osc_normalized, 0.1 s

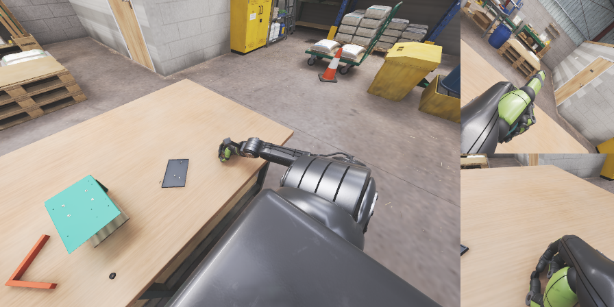R 435 -395 762, 35 44 -83, 79 -62 0, 4, tips 18 33 107, 18 58 107, 7 44 66, -10 41 59, -22 41 54. L 567 240 1122, 46 -88 -12, -88 -47 2, 0, tips 65 -96 80, 22 -36 65, 5 -34 70, -11 -34 72, -28 -40 76. Base. Head -49 49. Camera 72 -58 1364, 43 -49 -76, -75 -66 0

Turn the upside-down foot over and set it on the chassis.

[0.000, 0.000, 0.000, 0.000, 0.000, 0.000, 1.00, 0.000, 0.000, 0.000, 0.000, 0.000, 0.000, 0.000, 0.000, 0.000, 0.000, 0.000, 0.000, 0.000, 0.000, 0.000, 0.000, 0.000, 0.000, 0.000, 0.000, 0.000, 1.00, 0.000, 0.000, 0.000, 0.000, 0.000, 0.000, 0.000, 0.000, 0.000, 0.000, 0.000, 0.000, 0.000, 0.000, 0.000, 0.000, 0.000, 0.000, 0.000, 0.000]
